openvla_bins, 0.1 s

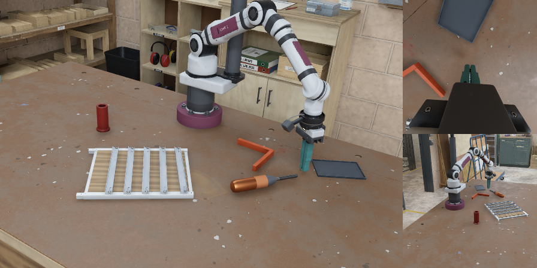R 304 95 1259, -1 88 48, 36 45 -82, 2. Camera 690, 6 -89 -46

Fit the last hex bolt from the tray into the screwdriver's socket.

128 129 128 128 128 128 1
